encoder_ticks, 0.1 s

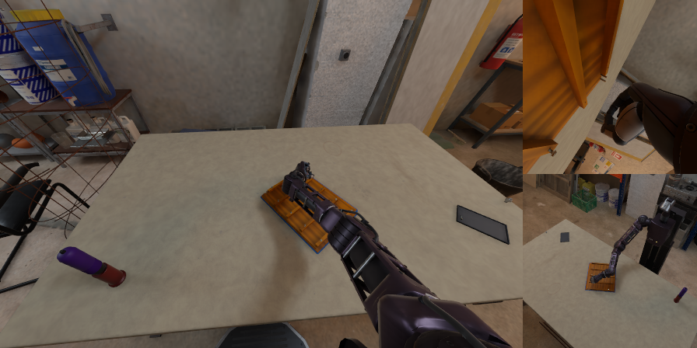R joints 46 19 -53 52 -27 -59 11, 668 -283 68, 23 -91 -36, 96 27 -9, 0, tips 15 34 90, 16 44 91, 5 37 57, -8 35 50, -18 34 46. Torso joints 669. Base. Head -5 45. Camera 132 -9 632, 70 -6 -71, -9 -100 0
2576,2260,1440,2644,1740,1378,2170,0,15,34,90,16,44,91,5,37,57,-8,35,50,-18,34,46,669,0,0,2048,1989,2565

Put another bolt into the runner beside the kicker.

2578,2257,1439,2635,1736,1379,2174,0,15,37,89,16,42,90,5,37,57,-8,35,50,-18,34,46,669,0,0,2048,1988,2565
